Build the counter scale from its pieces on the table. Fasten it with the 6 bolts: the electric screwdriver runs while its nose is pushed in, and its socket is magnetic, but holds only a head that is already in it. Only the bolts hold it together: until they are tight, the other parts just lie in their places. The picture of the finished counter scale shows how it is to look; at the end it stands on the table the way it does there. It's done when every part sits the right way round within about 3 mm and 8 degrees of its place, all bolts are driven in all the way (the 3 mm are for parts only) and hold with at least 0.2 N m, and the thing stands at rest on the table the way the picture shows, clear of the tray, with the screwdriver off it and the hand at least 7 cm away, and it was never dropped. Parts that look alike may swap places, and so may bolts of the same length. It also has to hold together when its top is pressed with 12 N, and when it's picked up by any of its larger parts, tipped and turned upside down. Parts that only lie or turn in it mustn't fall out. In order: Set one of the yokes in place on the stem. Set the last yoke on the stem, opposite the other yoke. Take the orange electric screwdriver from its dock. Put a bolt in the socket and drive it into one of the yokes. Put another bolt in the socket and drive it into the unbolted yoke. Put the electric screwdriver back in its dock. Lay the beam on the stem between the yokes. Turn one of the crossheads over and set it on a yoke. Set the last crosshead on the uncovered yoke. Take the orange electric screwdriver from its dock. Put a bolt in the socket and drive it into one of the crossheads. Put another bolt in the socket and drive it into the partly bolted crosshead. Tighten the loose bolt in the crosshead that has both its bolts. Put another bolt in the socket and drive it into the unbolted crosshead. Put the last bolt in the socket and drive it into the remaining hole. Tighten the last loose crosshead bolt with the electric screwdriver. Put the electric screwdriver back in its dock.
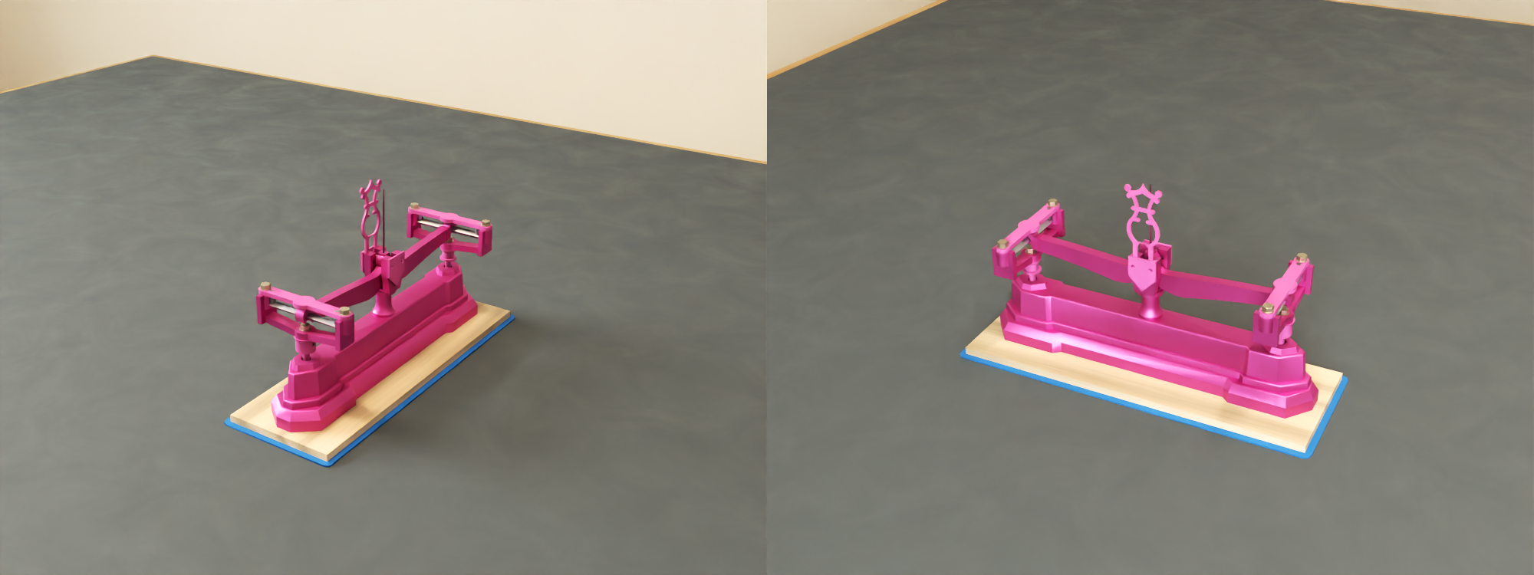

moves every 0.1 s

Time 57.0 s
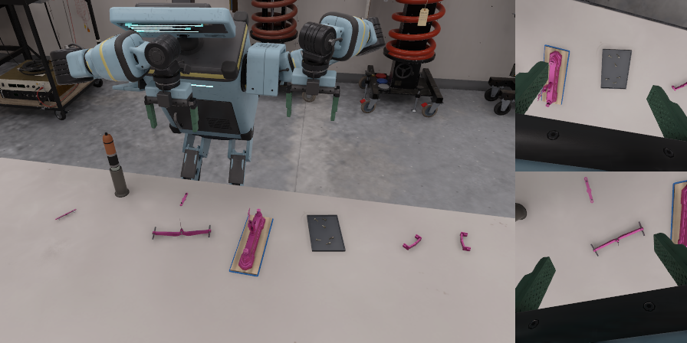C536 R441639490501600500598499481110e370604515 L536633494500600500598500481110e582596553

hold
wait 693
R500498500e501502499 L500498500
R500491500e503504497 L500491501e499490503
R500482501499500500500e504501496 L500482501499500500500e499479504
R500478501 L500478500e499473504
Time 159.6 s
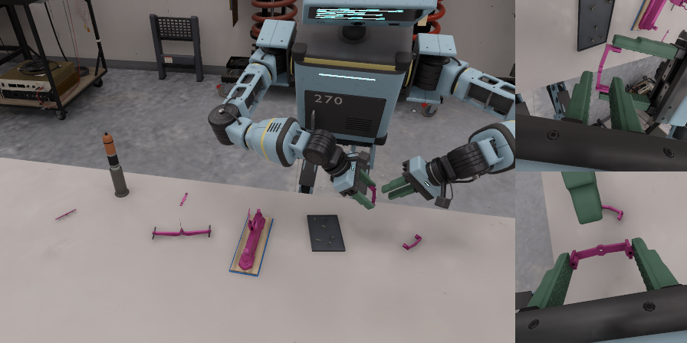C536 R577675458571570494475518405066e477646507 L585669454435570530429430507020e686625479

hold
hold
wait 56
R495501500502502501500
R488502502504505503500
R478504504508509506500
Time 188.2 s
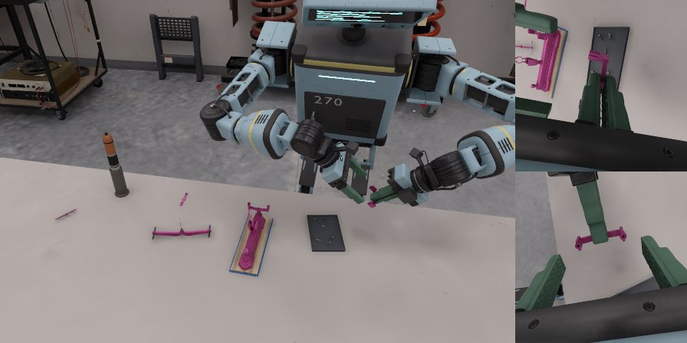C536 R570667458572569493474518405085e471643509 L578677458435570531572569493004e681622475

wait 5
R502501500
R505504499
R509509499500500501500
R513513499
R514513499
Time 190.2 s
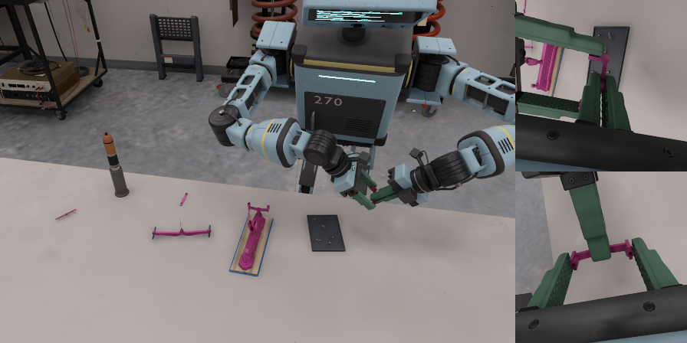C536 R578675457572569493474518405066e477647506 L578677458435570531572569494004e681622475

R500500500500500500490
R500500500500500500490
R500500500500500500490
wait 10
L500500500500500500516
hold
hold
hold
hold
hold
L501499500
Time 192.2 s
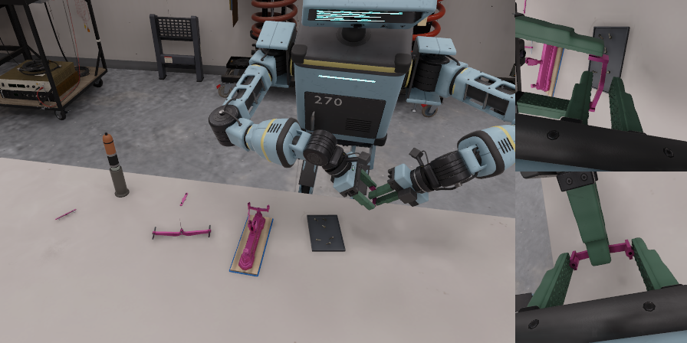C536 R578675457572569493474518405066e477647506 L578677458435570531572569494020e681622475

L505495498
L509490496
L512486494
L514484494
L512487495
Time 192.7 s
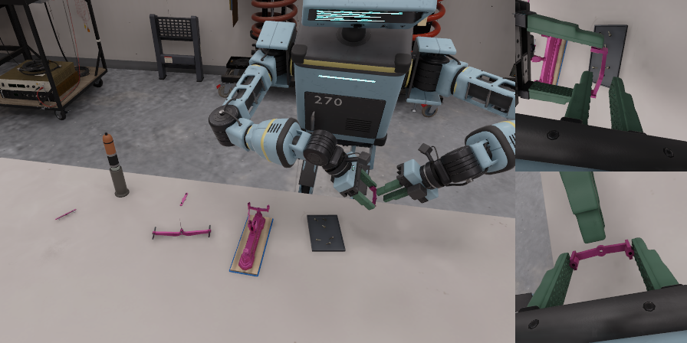C536 R578675457572569493474518405066e477647506 L583671455435570531572569493020e684621477

L508492497
L503496498
hold
hold
L500500500
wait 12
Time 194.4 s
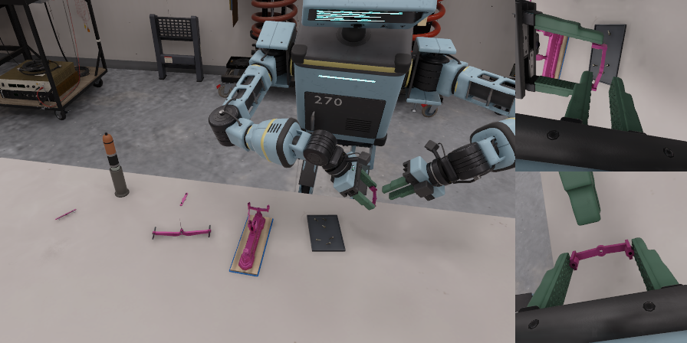C536 R578675457572569493474518405066e477647506 L585669454435570531572569494020e685620478

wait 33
R496501499501501501500
R490502497504503503500
R480503494507507505500
R470505491510511507500
R460507488513514509500
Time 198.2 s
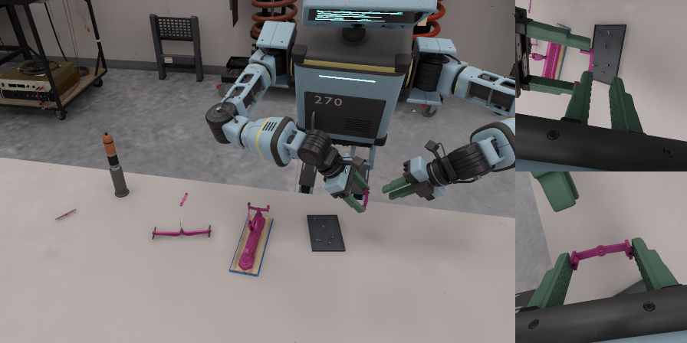C536 R570676455566575494463525410066e474644507 L585669454435570531572569494020e685620478

R454507486515517511500e487482502
R450507485515519512500
R449507485514520512500
R450507485513521512500
R450508485512521513500
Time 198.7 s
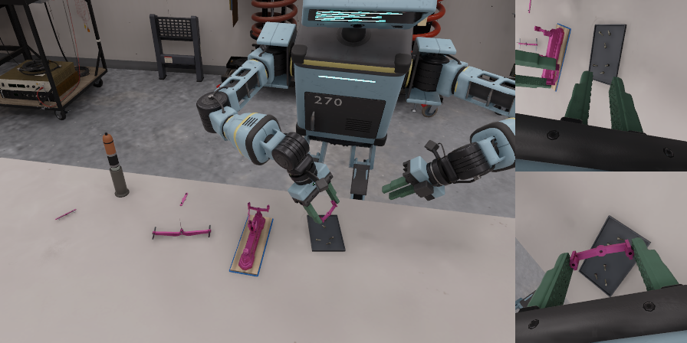C536 R543680447547588496430535438066e468636509 L585669454435570531572569494020e685620478

R450507485511522513500
R450507485510523513500
R450507485509523513500
R450507485508523513500
R450506485506523513500
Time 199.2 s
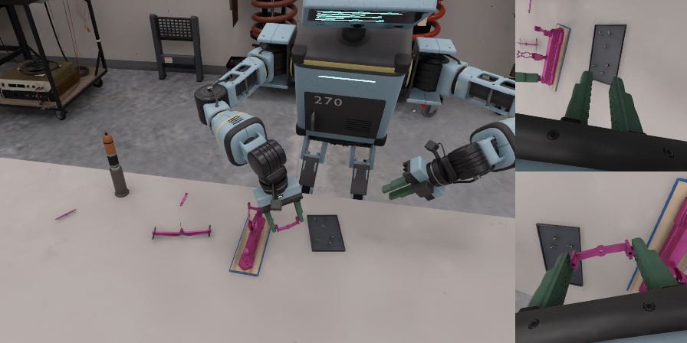C536 R516684439524597498405523480066e467630508 L585669454435570531572569494020e685620478

R451506485505523514500
R455507487504521513500
R462510489502518511500
R472511491501513508500
R481511493501509505500
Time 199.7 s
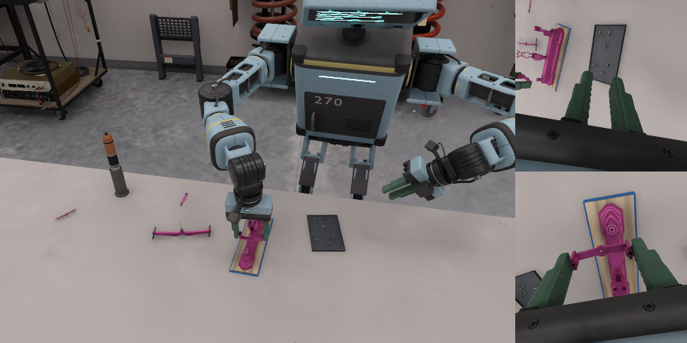C536 R493689433503600500401503517066e470628506 L585669454435570531572569494020e685620478

R490510496500505503500
R496507499
R500504500
hold
hold
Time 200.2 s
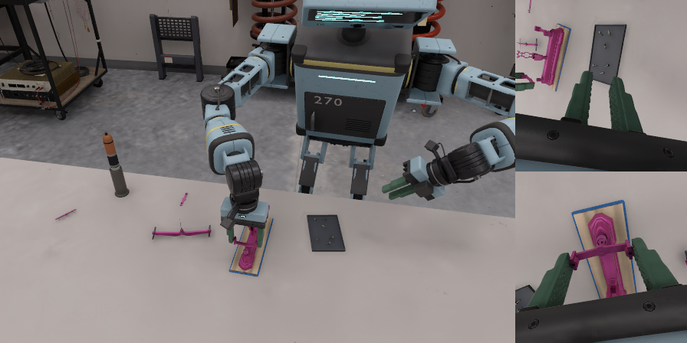C536 R491692432501600500402501521066e471629506 L585669454435570531572569494020e685620478

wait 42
R500501500
R500503500
R500506501
R499508501
R499509501
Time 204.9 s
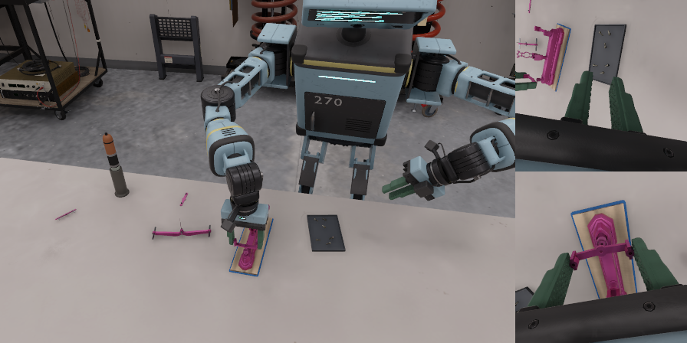C536 R491694432501600500402501521066e471631506 L585669454435570531572569494020e685620478

R499507500
R500506500
R500504500
R500503500
hold
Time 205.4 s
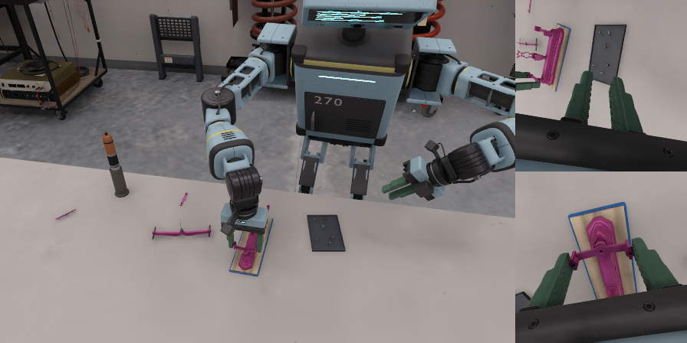C536 R491697432501600500402501521066e471632506 L585669454435570531572569494020e685620478

hold
hold
hold
hold
hold
hold
R500501500
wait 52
R500501499500500500518 L499500500500500500489
L496503499497502499500
R500501500 L492507499494505498500e491495493
Re500498500 L485513498489509495500
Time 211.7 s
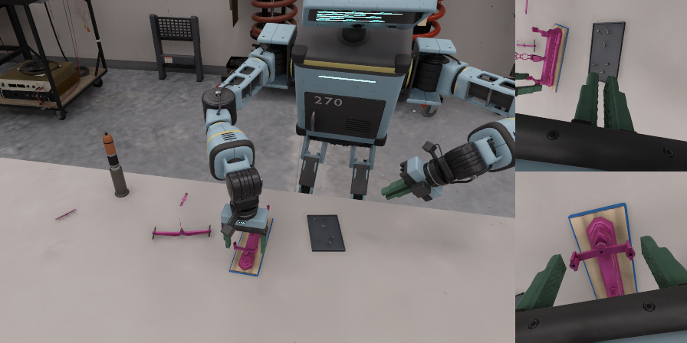C536 R491698432500600500402500521084e471632506 L583670454437572530572568488008e684619476

L479518498485513492500
R500497499 L472522496481517490500
R500499501 L468529496479521488500
R499490500 L464528495478525487500
R498484501 L464528494479526485500
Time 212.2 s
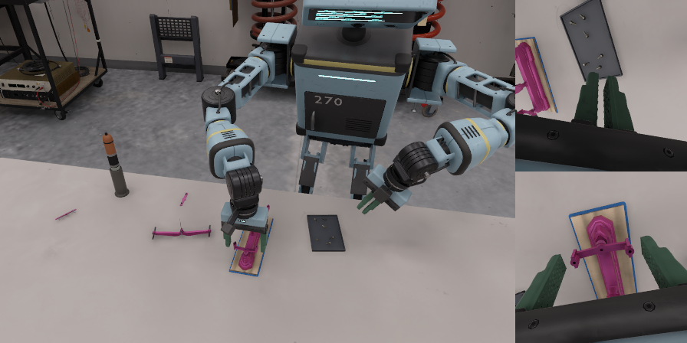C536 R491695432500600500402500521084e471631506 L568683452462590519570542442008e660615465

R495480504500499500500 L465527494481527484500
R489478508500497500500 L466526495484527484500
R480478514500496500500 L470524496487524485500e435500497
R472480519500495500500 L475520497490520486500
R465483525501493500500 L483513497493515490500
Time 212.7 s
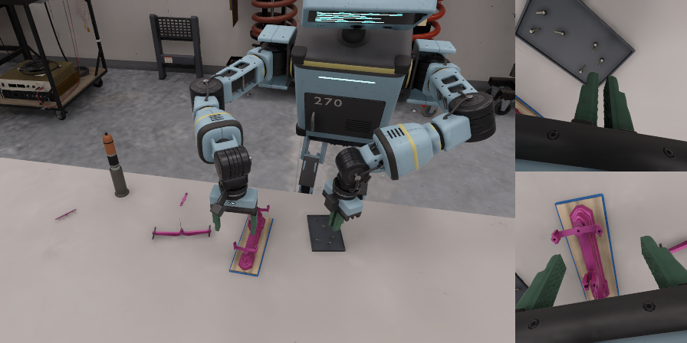C536 R482685438500600500401500516084e461626512 L551697449495600503541505409008e625615461

R462483528500491499476e467488530 L489508498496509494500
R460486530500491500500 L495505499498504497500
R459485529500492500500
R459486530501492500500
R459485530501491500500 L500500500500500500500
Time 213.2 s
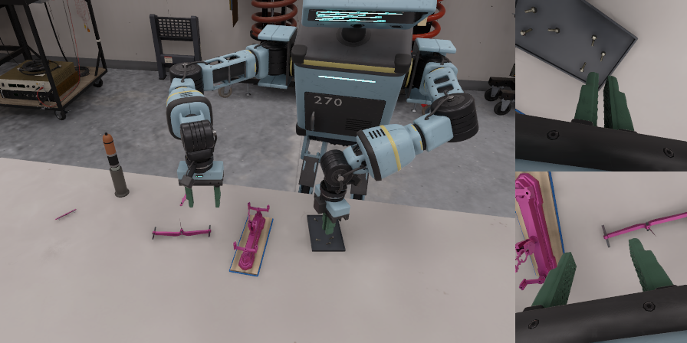C536 R461676454500600499400500499060e445621529 L548699449501600499533499406008e618616463

R460485529500491500500
R460485529500492500500
R460485530501492500500
R460485529501492500500
R459485529500492500500
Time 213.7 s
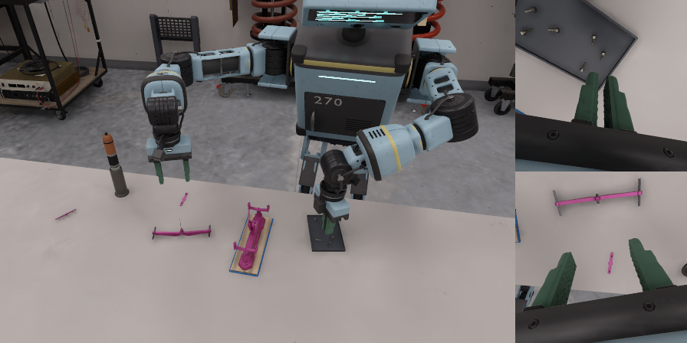C536 R439668470500600500401500483060e436619547 L548699449501600499533499406008e618616463

R458486529500491500500
R459486529500491500500
R459485528500492500500
R459485529500492500500e495493522
R459486529500492500500
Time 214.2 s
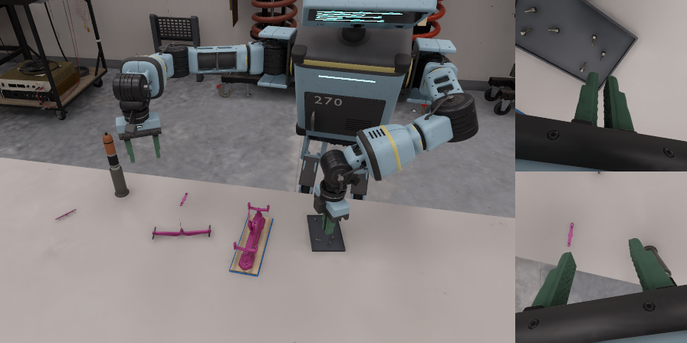C536 R416660486501600499405500467060e432617561 L548699449501600499533499406008e618616463

R459486529501492500500
R459486529501491500500
R460485529500491501500
R459485529500492501500
R464486526500493500500
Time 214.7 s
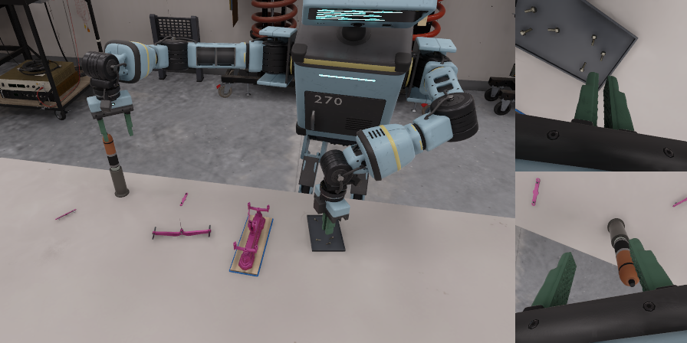C536 R394652502500600499412500453060e431615568 L548699449501600499533499406008e618616463

R469489523500493500500
R477492516500495501500
R485495511500497501500
R493497505
hold
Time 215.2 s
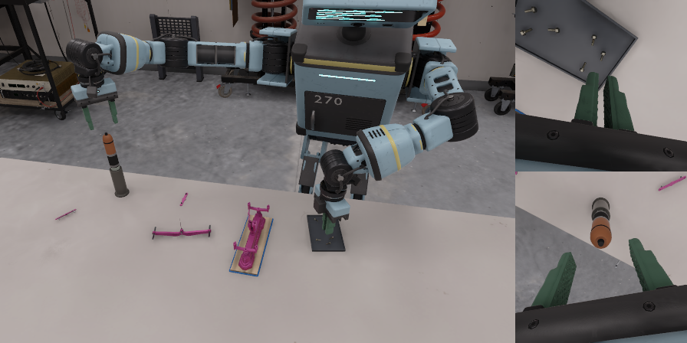C536 R383648510500600499416500446060e431613568 L548699449501600499533499406008e618616463

hold
hold
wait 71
R500501500
R500504500 L500504500
R500509501 L501508500500501500500
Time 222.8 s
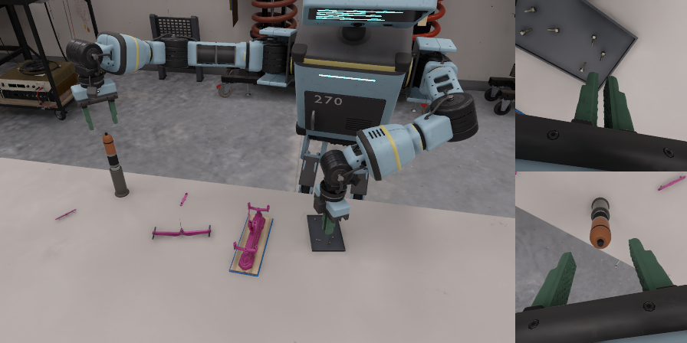C536 R383648510500600499416499446060e431614568 L548699449501600499533499406008e618616463

R500516501 L501514501500503500500
R500523501 L501519500500503500500
R500529500 L500523500500503500500
R499533500 L500522500500503500500
R500532500 L500518501
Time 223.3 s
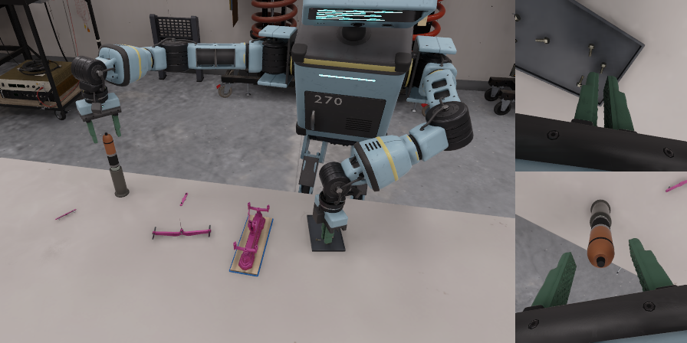C536 R383662510500600499416500446060e430618571 L548709449501600500528500404008e617623463

R500530501 L500513501500501500500
R501525501 L500508501
R500519500 L500504500
R500512500 L500502500
R500506500 L500501500
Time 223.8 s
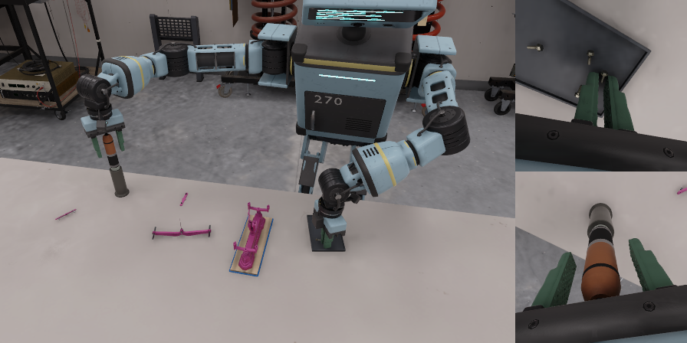C536 R383674510500600499416499446060e430621572 L548713449501600500527500404008e616626463

R500503500
R500501500
hold
R500500500500500500460 L500501500500500500492
R500500500500500500460
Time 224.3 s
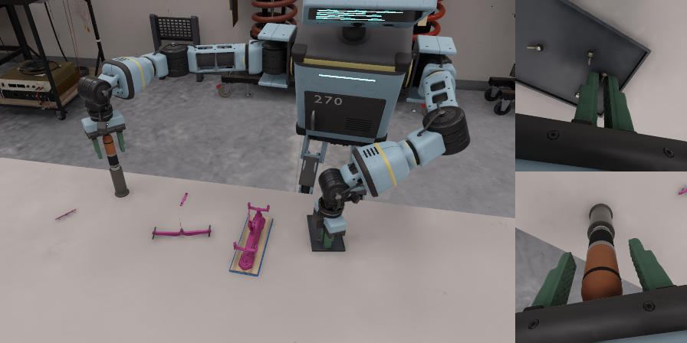C536 R383674510500600499416499446059e430621572 L548713450501600500527500404006e616626463

R500500500500500500460
R500500500500500500460
R500500500501500500470
hold
hold
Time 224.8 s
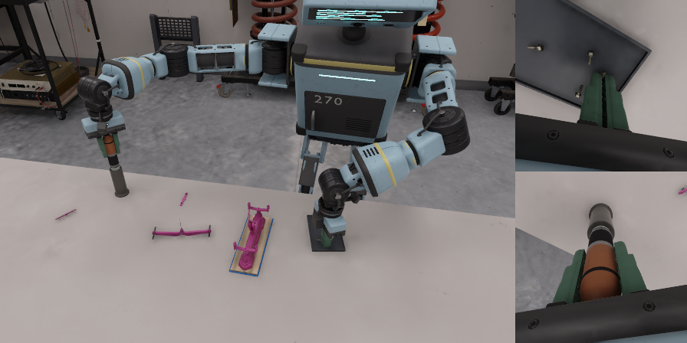C536 R383674510500600500416500446030e430621572 L548713450501600500527500404002e616626463

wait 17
R500499500 L500500500
R500497500 L500497500
R500492500 L500493500500499500500
R500483500 L499488500500497501500
R501473500 L497486501501494503500e505489498
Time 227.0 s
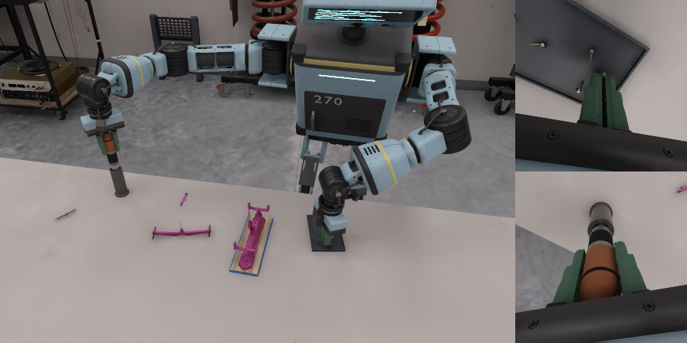C536 R383671510500600500416500446030e430620572 L548711450500600500529500404002e617624463

R501465500e500489498 L494485502502487507500
R501460500 L492486503503480510500
R501454499 L488486503506473514500
R503457499500500500500 L486492505509468516500
R510461496 L484492504512465517500
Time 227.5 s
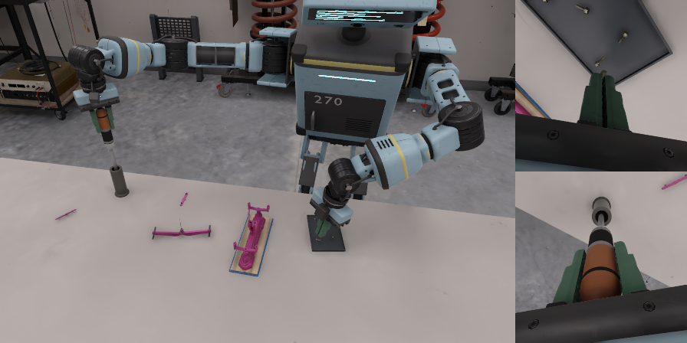C536 R384650510500600500416500446030e430614569 L543704451479598504563517424002e625622461

R518470492 L483492505515465517500e520508498
R529480488e500495502 L484491505517466517500
R538488486 L484491504519467516500
R545493484 L484490503522468516500
R548498482 L485494506524469515500
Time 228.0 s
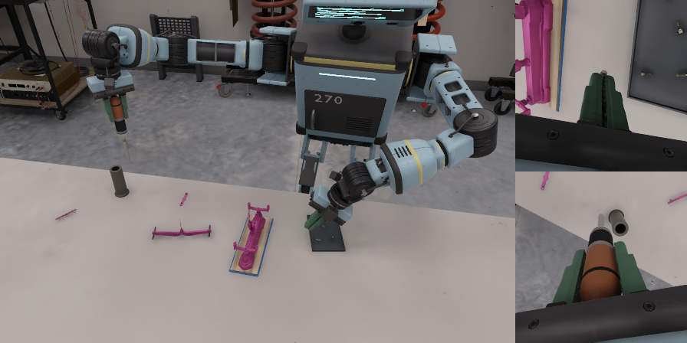C536 R401640504500600500416499446030e431612570 L534699454446583511582555487002e635628461

R550497480 L484490505526471515500
R551498480e501497493 L484490504528473515500
R551499481 L485490503530475514500e512524502
R551498481e502496487 L485489503532476514500
R550499481 L486491506534479513500e509534507
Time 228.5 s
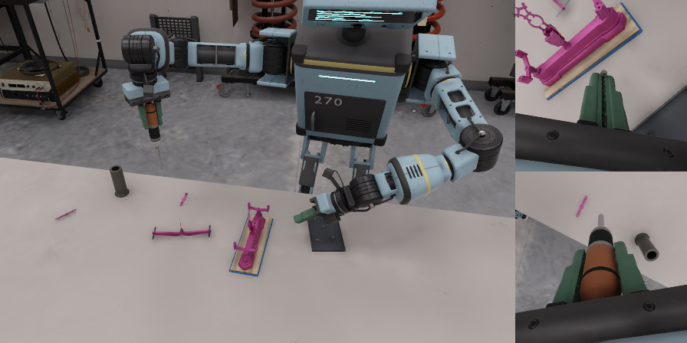C536 R428640493500600500416500446030e431613565 L525695457420558516556560558002e641640463

R550494480e505489482 L485484502533481514500
R550501481 L488496507536484513500
R550494480 L486487503535486513500
R550499481 L489494505532490511500
R549497481e511492472 L491493504526493509500
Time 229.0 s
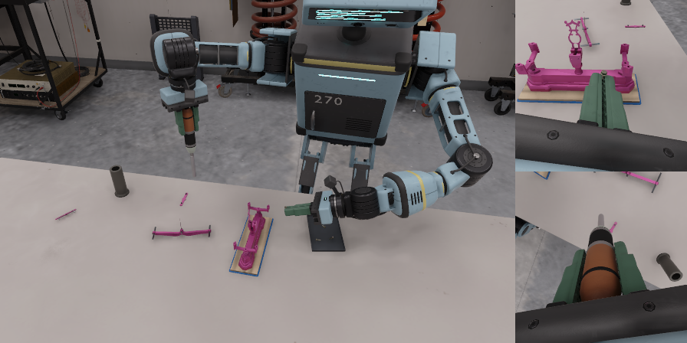C536 R455638483500600500416500446030e434609553 L518687458405527518523518596002e642659471

R550497481 L494495503518496506500
R549497481 L496497502511498504500
R549497481 L498497501505499502500
R549499481e519485471
R549498481e522480472
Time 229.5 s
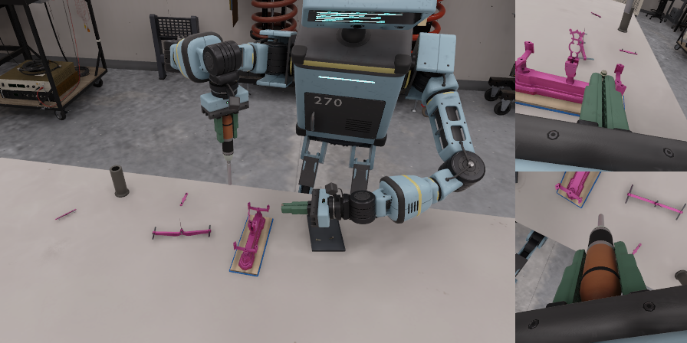C536 R481637472500600500416501446030e443604536 L516686459403517518518500598002e641665473

R549496481
R549499482
R549497481
R545500483
R538503486e526495478
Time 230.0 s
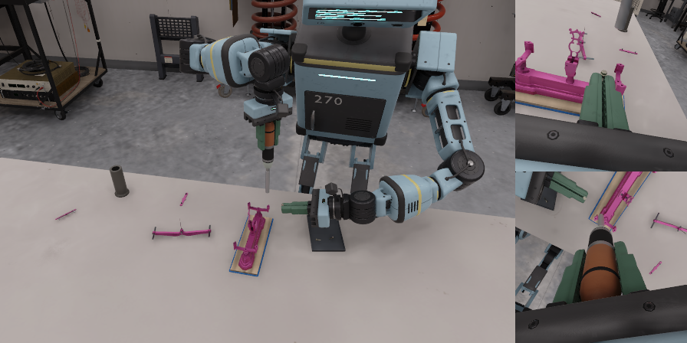C536 R508636462500600500416501446030e458599519 L516686459403517518518500598002e641665474

R528506490
R518506493
R509506497
R502505499
R500502500
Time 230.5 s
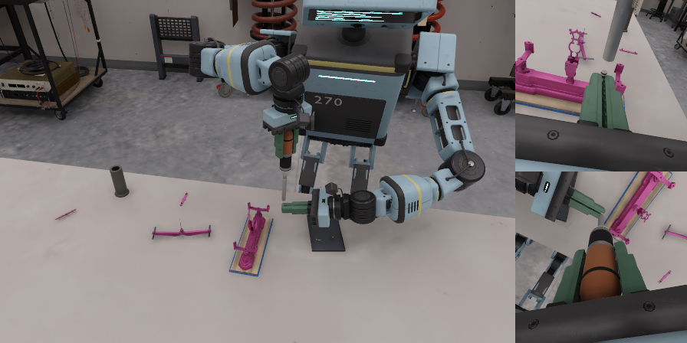C536 R516640459501600500416500446030e464599514 L516686459403517518518500598002e642665473

R500500500
hold
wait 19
R500501501
R499504501
R498507500
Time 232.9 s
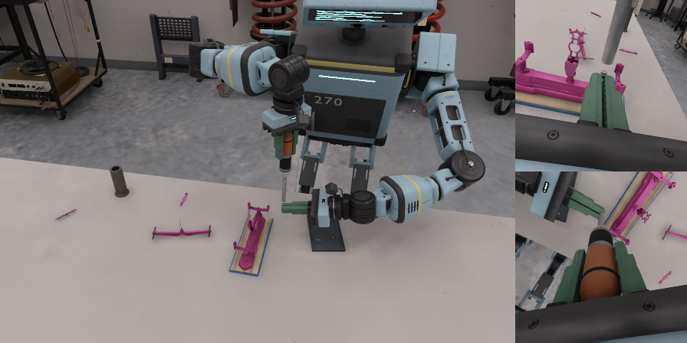C536 R516641459501600500416500446030e464600514 L516686459403517518518500598002e642665473

R499509500
R500508501
R500506501
R500505500 L500499500
R500506500 L500498500500500501500
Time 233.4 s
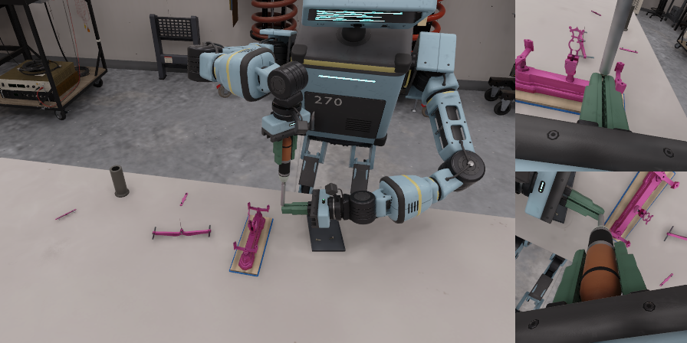C536 R516645459501600500416501446030e463601514 L516687459403518518518500598002e642665473

R500506500 L499497500501500506500
R500505500 L498497501502500510500
L498496501503500513500
R500504500 L499496501502500513500
L500498500501500508500e493521517
